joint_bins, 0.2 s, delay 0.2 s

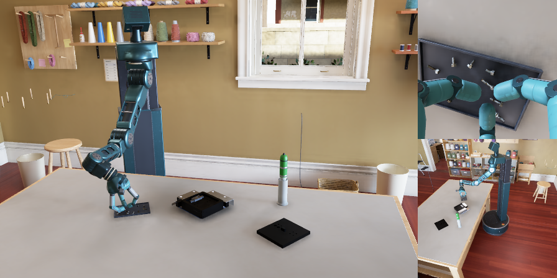R joints 29 40 53 51 -102 91, 548 -138 778, -1 21 -98, -36 -91 -19, 17, tips 0 -17 136, 15 9 136, -15 9 136. Torso joints 612. Base. Camera 2071 -161 1548, -92 24 -30, 26 97 -3

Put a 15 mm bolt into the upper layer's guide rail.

128 130 121 127 132 124 13 128 129 128 127 128 128 129 127 128 128 128 128 128
